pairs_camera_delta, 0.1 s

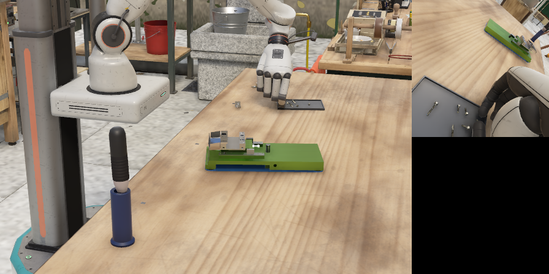R 240 -99 2182, 0 94 34, -16 33 -93, 0, tips 25 50 154, 26 83 157, 9 61 105, -14 57 93, -30 55 84. Base. Camera 1415, 0 -94 -34

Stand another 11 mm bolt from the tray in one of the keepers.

position x=+0 y=+3 z=+1 grip=-1 thumb thumb_x=+0 thumb_y=+0 thumb_z=+1 index index_x=+0 index_y=+0 index_z=+0 middle middle_x=+0 middle_y=+0 middle_z=+0 little little_x=+0 little_y=+0 little_z=+0 | base forward=+0 left=+0 turn_left=+0.0
